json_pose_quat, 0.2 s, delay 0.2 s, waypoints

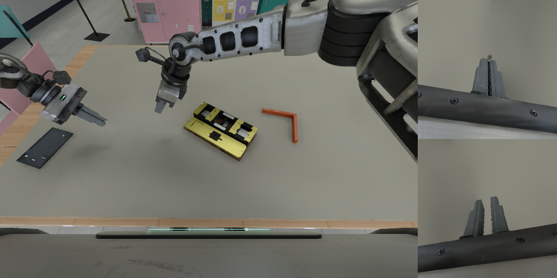R 460 158 117, 0 53 -85, 100 0 0, 12. L 423 347 90, 0 -54 -84, -99 14 -9, 2. Base. Head 0 57. Camera 110 0 466, 55 0 -84, 0 -100 0
{"right": {"position": [0.460, 0.158, 0.117], "rotation": [0.193, -0.681, -0.680, -0.193], "gripper": 0.012}, "left": {"position": [0.423, 0.347, 0.090], "rotation": [0.183, 0.620, -0.732, 0.214], "gripper": 0.002}, "base": [0.000, 0.000, 0.000], "head": [0.000, 0.994]}

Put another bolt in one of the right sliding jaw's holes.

{"right": {"position": [0.442, 0.218, 0.129], "rotation": [0.250, -0.662, -0.661, -0.248]}, "left": {"position": [0.439, 0.268, 0.101], "rotation": [0.259, 0.652, -0.661, 0.264], "gripper": 0.003}, "head": [0.001, 0.988]}
